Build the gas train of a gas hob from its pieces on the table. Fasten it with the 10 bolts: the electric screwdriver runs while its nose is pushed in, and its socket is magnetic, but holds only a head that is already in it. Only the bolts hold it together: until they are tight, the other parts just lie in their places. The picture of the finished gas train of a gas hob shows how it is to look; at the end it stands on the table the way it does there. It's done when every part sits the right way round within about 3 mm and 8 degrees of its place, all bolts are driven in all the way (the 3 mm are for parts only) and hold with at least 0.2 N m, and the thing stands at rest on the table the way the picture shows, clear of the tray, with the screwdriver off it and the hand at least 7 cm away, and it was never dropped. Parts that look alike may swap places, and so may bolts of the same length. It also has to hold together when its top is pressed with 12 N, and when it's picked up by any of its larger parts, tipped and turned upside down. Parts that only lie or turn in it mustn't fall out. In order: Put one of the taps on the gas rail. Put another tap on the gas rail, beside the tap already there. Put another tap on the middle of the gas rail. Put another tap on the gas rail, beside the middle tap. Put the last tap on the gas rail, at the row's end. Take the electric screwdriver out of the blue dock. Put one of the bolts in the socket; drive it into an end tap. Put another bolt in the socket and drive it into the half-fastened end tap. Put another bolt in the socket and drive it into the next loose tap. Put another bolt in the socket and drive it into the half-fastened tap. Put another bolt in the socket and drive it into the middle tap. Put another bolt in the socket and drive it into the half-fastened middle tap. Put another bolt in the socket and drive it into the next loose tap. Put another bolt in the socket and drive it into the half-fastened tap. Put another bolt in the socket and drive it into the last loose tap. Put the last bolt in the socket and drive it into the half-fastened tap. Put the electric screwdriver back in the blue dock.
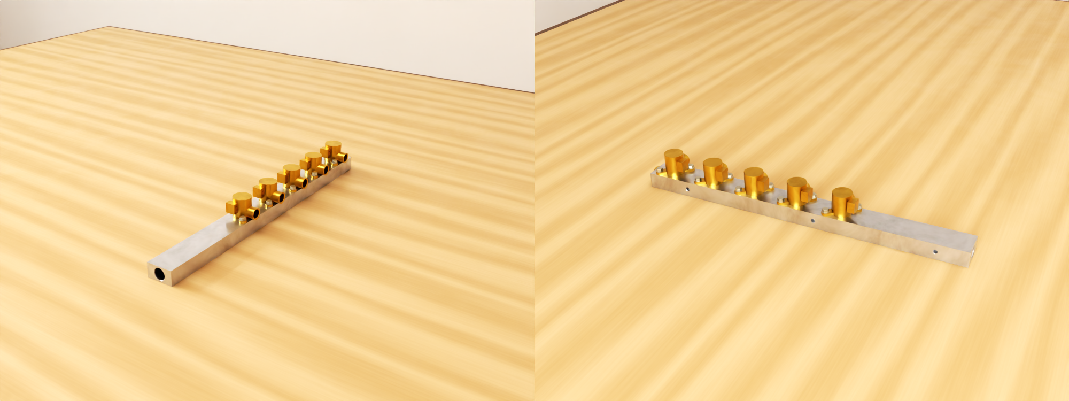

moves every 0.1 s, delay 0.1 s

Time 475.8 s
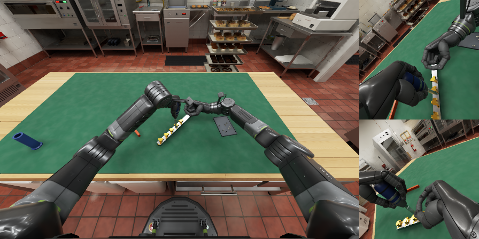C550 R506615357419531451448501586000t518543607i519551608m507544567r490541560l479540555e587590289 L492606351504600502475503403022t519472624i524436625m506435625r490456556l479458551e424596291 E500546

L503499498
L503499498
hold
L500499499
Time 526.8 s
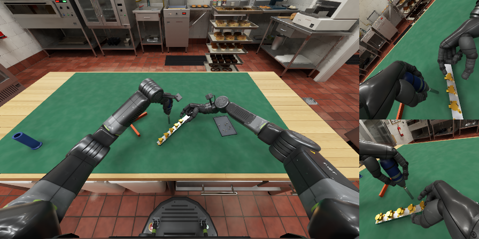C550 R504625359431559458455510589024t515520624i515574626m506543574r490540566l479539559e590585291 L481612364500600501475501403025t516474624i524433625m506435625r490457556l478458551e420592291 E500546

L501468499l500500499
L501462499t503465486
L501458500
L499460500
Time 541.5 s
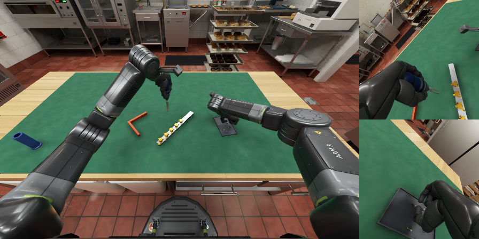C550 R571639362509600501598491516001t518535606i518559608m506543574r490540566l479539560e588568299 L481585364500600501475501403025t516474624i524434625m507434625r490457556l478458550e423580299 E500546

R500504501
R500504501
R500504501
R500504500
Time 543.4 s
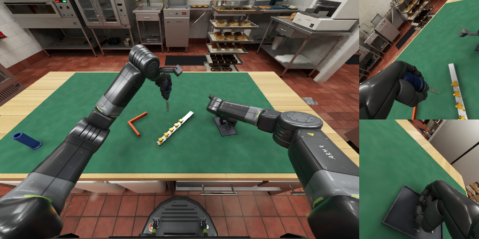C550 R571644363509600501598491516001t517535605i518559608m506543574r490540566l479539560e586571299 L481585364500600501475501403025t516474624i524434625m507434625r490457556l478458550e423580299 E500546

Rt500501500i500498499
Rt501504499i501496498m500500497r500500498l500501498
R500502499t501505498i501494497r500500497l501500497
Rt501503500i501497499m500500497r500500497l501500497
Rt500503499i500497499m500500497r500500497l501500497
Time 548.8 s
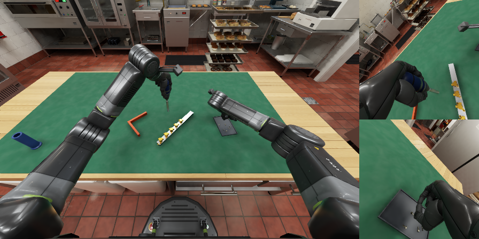C550 R569632362508600501594492532000t518540605i519553607m507544566r490542558l479541553e591581292 L481585364500600501475501403025t516474624i524434625m507434625r490457556l478458550e423580299 E500546

R488490495499479501500
R487489495499477501500e516491494
R486488495499477501500
R485487495499476501500
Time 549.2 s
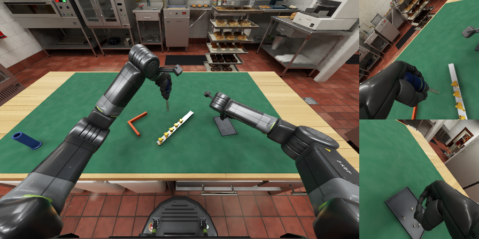C550 R564628361507600502580493559000t518540605i519553607m507544566r490542558l479541553e598578290 L481585364500600501475501403025t516474624i524434625m507434625r490457556l478458550e423580299 E500546

R485487495499475500500
R486487495499475500500
R486487496499476501500
R486488495499475501500e514489493
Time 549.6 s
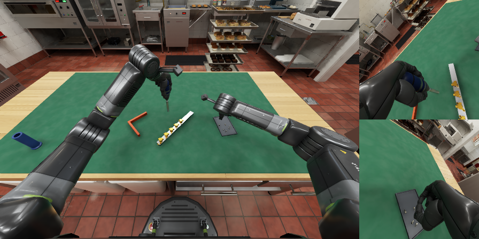C550 R558624359506600502556495583000t518540605i519553607m507544566r490542558l479541553e603575287 L481585364500600501475501403025t516474624i524434625m507434625r490457556l478458550e423580299 E500546

R485488495499475501500
R485488494499475501500
R485488495498475501500
R485487495498475501500
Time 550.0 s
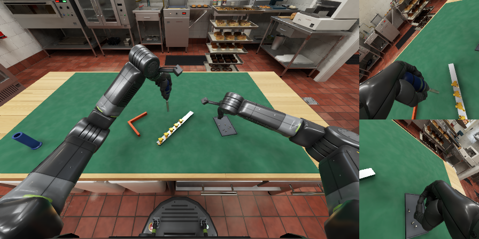C550 R552619358504600502523497597000t518540605i519553607m507544566r490542558l479541553e608571284 L481585364500600501475501403025t516474624i524434625m507434625r490457556l478458550e423580299 E500546

R485487495499476501500
R485487495499476501500
R485487495499475501500
R485488495499476501500e505490498
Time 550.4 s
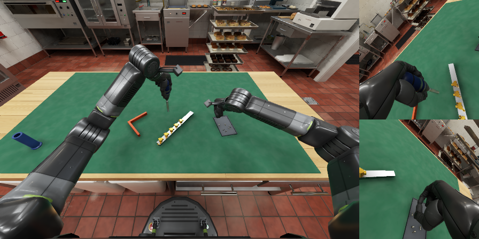C550 R546615356503600501489499599000t518540605i519553607m507544566r490542558l479541553e611568282 L481585364500600501475501403025t516474624i524434625m507434625r490457556l478458550e423580299 E500546

R485488495499476500500
R484488496500477499500t499502499
R483490497502479497500
R483491498504482494500
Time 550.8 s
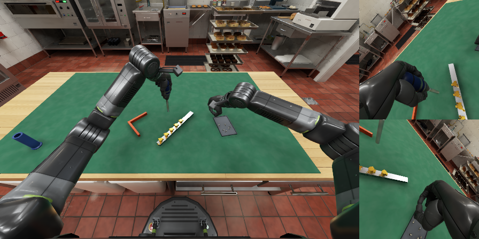C550 R540611355504600502459499591000t517540605i519553607m507544566r490542558l479541553e611565283 L481585364500600501475501403025t516474624i524434625m507434625r490457556l478458550e423580299 E500546

R482491499505485492500t500502499
R480492499507487490500
R479494500510490487500 Li497518493
R478496500513492485500
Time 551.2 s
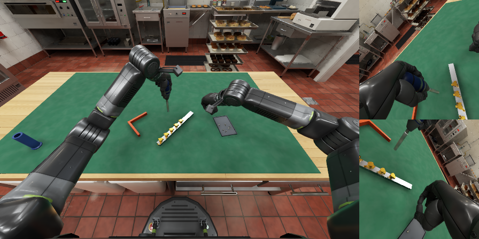C550 R533608355517598514442498581000t517540605i519553607m507544566r490542558l479541553e607564287 L481585364500600501475501403025t516474624i524434625m507434625r490457556l478458550e423580299 E500546

R477497501515495483500
R477497502516496482500 L501496500500501500500
R477498503516497482500e472499520 L504493501500503500500
R477499503517497482500 L509488504500506500500
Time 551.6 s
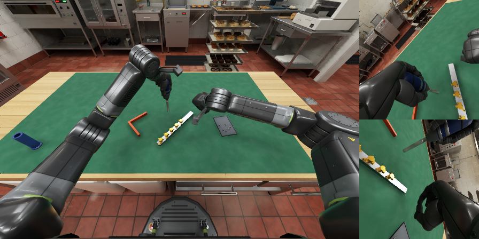C550 R525607357537586535436496577000t517540605i519553607m507544566r490542558l479541553e597564295 L482585364500600501473501404025t516474624i524434625m507435625r490457556l478458550e424579300 E500546

R477498502517497482500 L514482506501508500500
R478498502517496482500 L520477509501512500500e512478510
R478499503517496481500 L526472511501514500500e513468512
R478500503517497481500 L527470513501516500500
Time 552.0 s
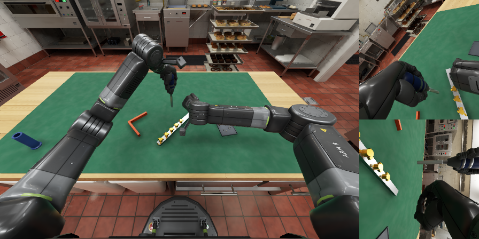C550 R517606359554563555431495572000t517540605i519553607m507544566r490542558l479541553e585565301 L489577368500600501459501409025t516474624i524434625m507435625r490457556l478458550e429571303 E500546

R478500503517497482500 L528469513501516499500
R480500504516497482500 L526470512501516499500
R481500505516496482500 L527469512501516500500
R483499505515497484500 L525473508501514500500
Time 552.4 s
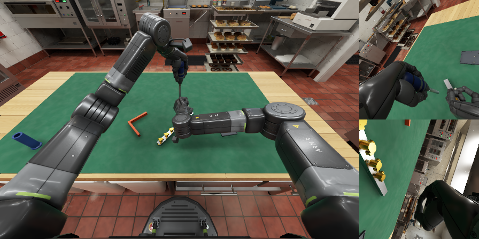C550 R510605362563538568428496569000t517540605i519553607m507544566r490542558l479541553e575566304 L499567373501600502442502419025t516474624i523434625m507435625r490457556l478458550e436562307 E500546

R486499506514497486500e475500505 L524478501501511500500
R490498506512498488500t501502499 L521486492501508500500
R492498507510498489500 L520492484
R495498506507498492500 L518497480500502499500
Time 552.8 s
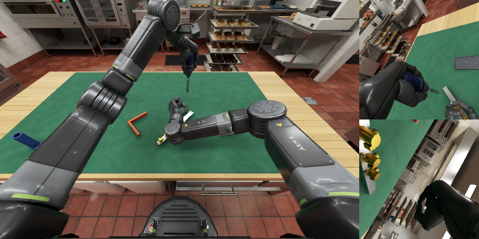C550 R505604365565512575425498566000t517540605i519553607m507544566r490542558l479541553e565567306 L508560373500600502431502428025t516474624i523434625m507435625r490457556l478458550e445553308 E500546

R497499506505499494500 L516500479
R499498504503499497500 L512500483
R501498503 L509500487
R502498502 L505499492
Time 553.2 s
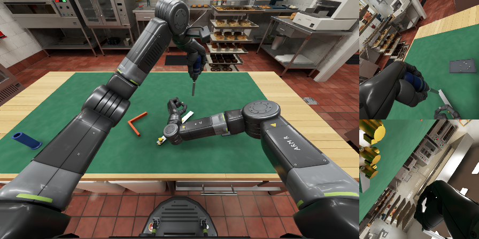C550 R504603367564502576424499564000t517540605i519553607m507544566r490542558l479541553e561567306 L514560366501600502430503429025t516474624i523434625m507435625r490457556l478458550e447555308 E500546

L502499496
R500499500
Lt502466487i498518494
hold
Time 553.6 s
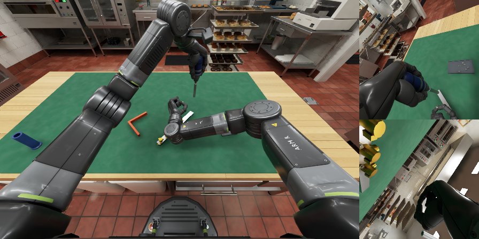C550 R504603368564502577423499564000t517540605i519553607m507544566r490542558l479541553e562567306 L515561365501600502430502429025t516474624i524434625m507435625r490457556l478458550e447556307 E500546

hold
hold
Lt503466487
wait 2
Lt504466487
hold
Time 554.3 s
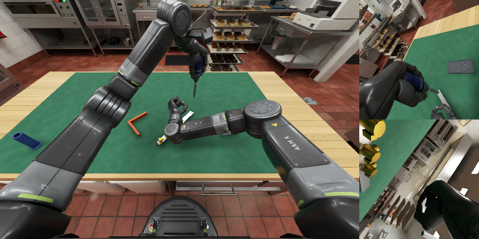C550 R504603368564503577423499564000t517540605i519553607m507544566r490542558l479541553e562567306 L515560365501600502430502429025t516474624i524434625m507434625r490457556l478458550e447556307 E500546

hold
hold
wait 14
L497498498500499501500
L494499499500498501500
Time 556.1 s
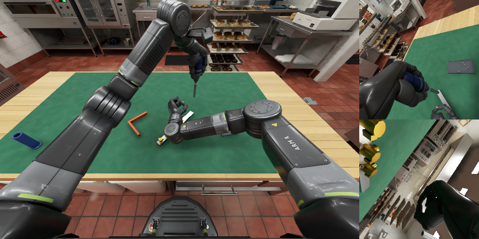C550 R504603368564503577423499564000t517540605i519553607m507544566r490542558l479541553e562567306 L515561365501600502430502428025t516474624i524434625m507434625r490457556l478458550e447556307 E500546

L488501500501496500500
L484502501500494500500
L479504501500492500500
L477504502500491500500t504466487
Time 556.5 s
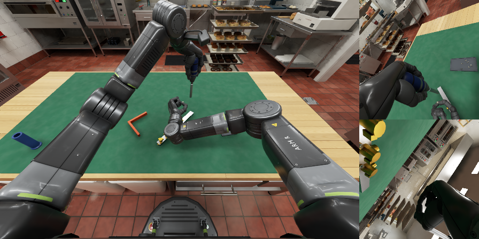C550 R504603368564503577423499564000t517540605i519553607m507544566r490542558l479541553e562567306 L509562366500600502436502423025t516474624i524434625m507434625r490457556l478458550e443558307 E500546

L479505501500492500500
L484503500500494500500
L490502499500496501500i496518494
L494500499500497501500e494499500
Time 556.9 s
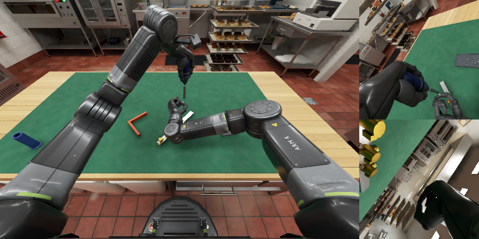C549 R508605372564502577423499564000t517540605i519553607m507544566r490542558l479541553e566569310 L506566370500600503444502417025t516474624i524434625m507435625r490457556l478458550e442563310 E500546

L498500499
hold
hold
hold
hold
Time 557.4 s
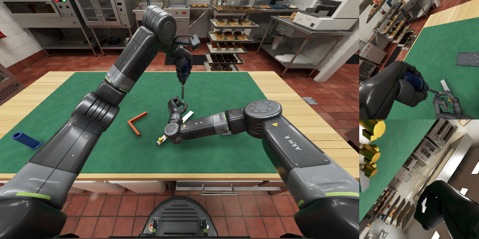C550 R504603368564502577423499564000t517540605i519553607m507544566r490542558l479541553e562566306 L501565366499600502444502417025t517474625i523433625m507435625r490457556l478458550e437561307 E500546

hold
hold
hold
hold
Lt502466487
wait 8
Li499518494
hold
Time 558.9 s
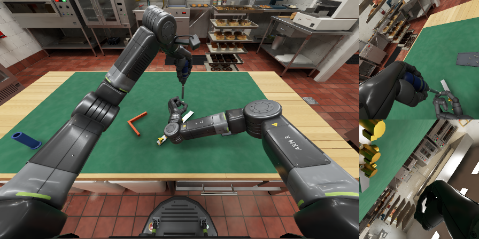C550 R504603368564503577423499564000t517540605i519553607m507544566r490542558l479541553e562567306 L502565366499600502444502417025t517474624i523433625m507435625r490457556l478458550e437561307 E500546

Lt502466487i498518494
hold
hold
hold
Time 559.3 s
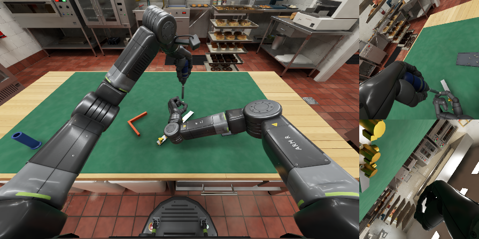C550 R504603368564503577423499564000t517540605i519553607m507544566r490542558l479541553e562567306 L501565366499600502444502417025t516474624i524434625m507435625r490457556l478458550e437561307 E500546

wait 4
R500497498
R498494497
R497491497
R498489498
R500489499
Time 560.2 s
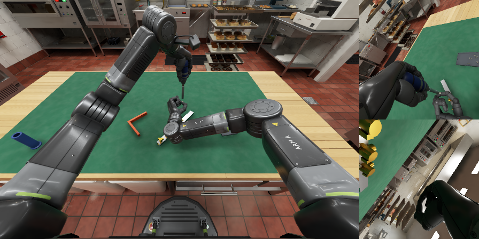C550 R504601367564502577423499564000t517540605i519553607m507544566r490542558l479541553e562566306 L501565366499600502444502417025t516474624i524434625m507435625r490457556l478458550e437561307 E500546

R501491499
R500493499
R500494499
R500495499
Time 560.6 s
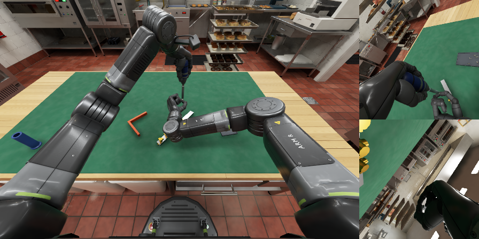C550 R503598367564503577423499564000t517540605i519553607m507544566r490542558l479541553e562564306 L502565366499600502444502417025t516474624i524434625m507435625r490457556l478458550e437561307 E500546

hold
R500497499
R501498500
R501498501
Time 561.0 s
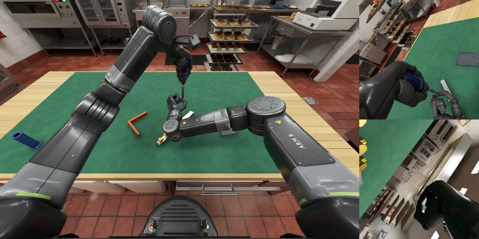C550 R503597367564503577423499564000t518540605i519553607m507544566r490542558l479541553e563564307 L502564366499600502444502417025t516474624i524434625m507435625r490457556l478458550e437560307 E500546

R501498500 Lt502466487
hold
R500497499
hold
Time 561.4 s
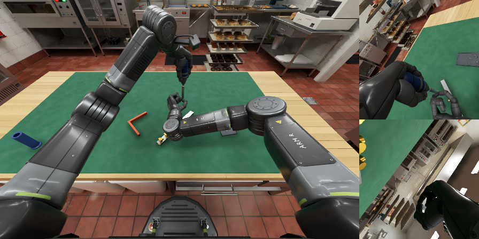C550 R504597368564502577423499564000t518540605i519553607m507544566r490542558l479541553e563564307 L502564366499600502444502417025t516474624i524434625m507435625r490457556l478458550e437561307 E500546

hold
R500499499
R500500499
R500502499
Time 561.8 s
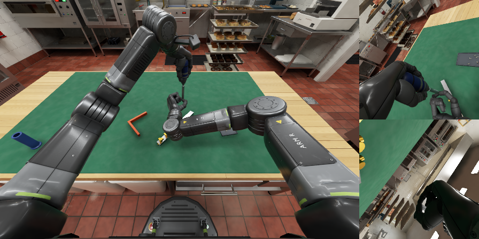C550 R504596368564502577423499564000t518540605i519553607m507544566r490542558l479541553e563564307 L502564366499600502444502417025t516474624i524433625m507435625r490457556l478458550e437561307 E500546

R501505499
R501507499
R500508499
R500508499t500501500
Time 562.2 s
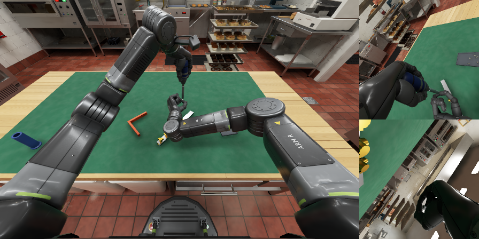C550 R504599368564502577423499564000t518541605i519553607m507544566r490542558l479541553e563565306 L501565366499600502444502417025t516474624i524434625m507435625r490457556l478458550e437561307 E500546

R500509498
R500508498
R500495499
hold
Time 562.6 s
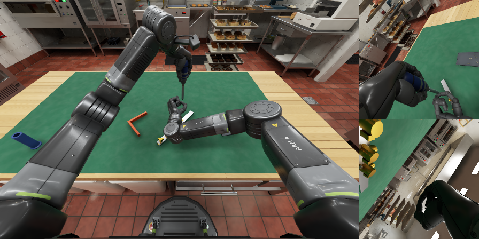C550 R504602368564502577423499564000t518541605i519552607m507544566r490542558l479541553e562567306 L501565366499600502444502417025t516474624i524434625m507435625r490457556l478458550e437561307 E500546

Ri500499500
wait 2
Rt500502500i500499500
R500499499
Rt500502499
Ri500498499
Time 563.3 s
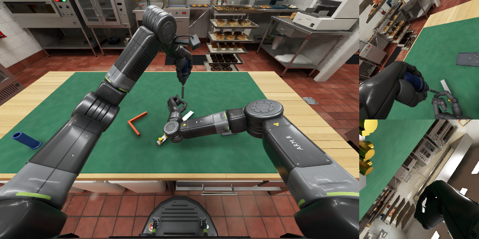C550 R504600368564502577423499564000t518542606i519552607m507544566r490542558l479541553e563566306 L501565366499600502444502417025t516474624i524434625m507435625r490457556l478458550e437561307 E500546

hold
hold
hold
hold
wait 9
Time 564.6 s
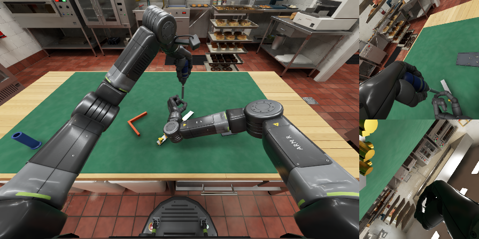C550 R504601368564502577423499564000t518541606i519552607m507544566r490542558l479541553e562566306 L501565366499600502444502417025t516474624i524434625m507435625r490457556l478458550e437561307 E500546

hold
hold
hold
hold
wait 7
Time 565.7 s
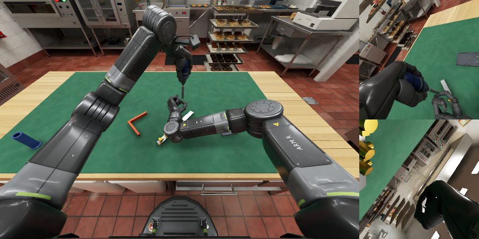C550 R504601368564502577423499564000t518541606i519552607m507544566r490542558l479541553e562566306 L501565366499600502444502417025t516474624i524434625m507435625r490457556l478458550e437561307 E500546

hold
hold
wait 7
Rt500503498i500497499m500500501r500500501l500500501
R497499495t501509495i501492496
